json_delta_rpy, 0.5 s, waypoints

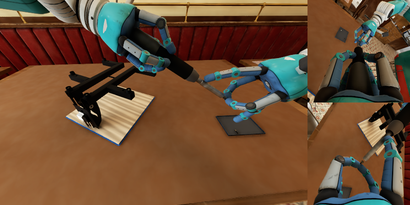R 372 -110 959, 0 71 -71, 100 0 0, 0, tips 0 -5 111, 76 0 122, 0 6 111, -76 0 122. L 373 40 1047, 1 -89 -45, -3 -45 89, 22, tips 0 17 122, 18 0 123, 0 -18 122, -18 0 123. Base. Head 12 42. Camera 158 18 1119, 73 16 -67, 21 -98 0

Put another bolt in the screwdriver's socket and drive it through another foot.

{"right": {"position": {"x": -0.7, "y": 0.1, "z": -0.3}, "rotation": {"roll": 0.0, "pitch": 0.2, "yaw": -0.2}, "thumb": {"thumb_x": 0.0, "thumb_y": 6.9, "thumb_z": -5.4}, "index": {"index_x": 0.4, "index_y": 0.0, "index_z": -0.4}, "middle": {"middle_x": 0.0, "middle_y": -11.6, "middle_z": -9.2}, "ring": {"ring_x": 0.3, "ring_y": 0.0, "ring_z": 0.1}}, "left": {"position": {"x": -1.1, "y": -4.3, "z": 0.0}, "rotation": {"roll": -0.1, "pitch": -0.1, "yaw": 0.0}, "grip": 0.06, "thumb": {"thumb_x": -1.0, "thumb_y": -30.0, "thumb_z": -21.6}, "index": {"index_x": -42.0, "index_y": -2.0, "index_z": -39.0}, "middle": {"middle_x": -1.0, "middle_y": 39.0, "middle_z": -31.0}, "ring": {"ring_x": 41.1, "ring_y": -2.0, "ring_z": -35.1}}, "head": {"pan": 0.1, "tilt": -0.1}}
